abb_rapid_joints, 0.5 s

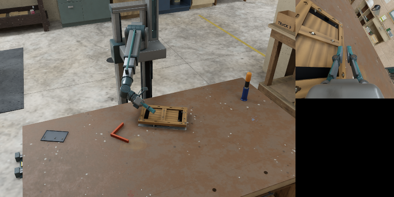R joints 25 71 70 70 77 -61 34, 729 -97 99, 71 61 -35, 64 -37 67, 11. Torso joints 640. Base. Camera 2134 -567 1209, -79 25 -56, 31 95 -2
MoveAbsJ [24.7,71.3,70.3,70.3,76.7,-61.3,33.7], vmax, fine, tool0;
g_MoveTo 11.2;
Set_torso [640.4];
Set_base [0.0,0.0,0.0];

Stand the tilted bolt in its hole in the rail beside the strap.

MoveAbsJ [22.3,74.9,80.7,80.7,64.8,-68.8,21.8], vmax, fine, tool0;
Set_base [0.0,0.1,0.0];
